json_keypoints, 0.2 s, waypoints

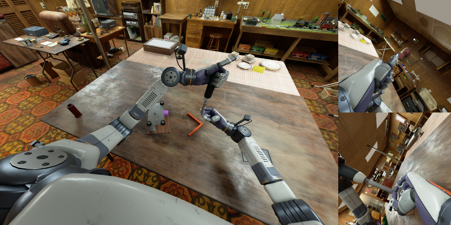R 545 27 188, -42 88 21, 90 44 -7, 0, tips 18 40 106, 19 54 108, 6 45 63, -10 43 56, -22 42 51. L 529 -48 413, -29 -95 -6, -96 29 -4, 0, tips 65 -95 80, 23 -36 61, 5 -31 62, -11 -28 59, -28 -41 72. Base. Head 22 49. Camera 122 29 653, 60 24 -76, 37 -93 0
{"right": {"points": [595.4, -79.1, 161.9, 536.2, 22.4, 188.3, 554.1, 31.2, 186.9], "thumb": [17.8, 40.1, 106.2], "index": [18.8, 54.2, 107.7], "middle": [6.4, 44.8, 62.6], "ring": [-9.9, 42.9, 55.7], "little": [-21.8, 42.1, 50.8]}, "left": {"points": [563.9, 66.8, 420.6, 519.5, -44.8, 412.8, 538.6, -50.7, 413.5], "thumb": [64.9, -95.3, 80.0], "index": [22.7, -36.0, 61.2], "middle": [5.3, -30.6, 62.0], "ring": [-11.0, -28.3, 59.0], "little": [-28.1, -40.5, 72.5]}, "base": [0.0, 0.0, 0.000], "head": [0.384, 0.862]}

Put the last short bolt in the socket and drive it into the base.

{"right": {"points": [578.8, -85.0, 160.9, 536.6, 24.7, 187.2, 555.6, 30.6, 185.7], "thumb": [19.5, 50.7, 99.4], "index": [21.7, 42.3, 99.1], "middle": [6.4, 44.6, 63.3], "ring": [-10.0, 42.3, 56.2], "little": [-21.5, 42.1, 50.8]}, "left": {"points": [559.9, 68.6, 421.4, 524.8, -46.3, 413.8, 544.4, -50.6, 414.5], "thumb": [64.7, -95.4, 80.0], "index": [22.0, -38.7, 59.1], "middle": [5.4, -35.9, 56.1], "ring": [-11.1, -32.6, 53.8], "little": [-28.2, -40.5, 70.9]}, "head": [0.382, 0.862]}
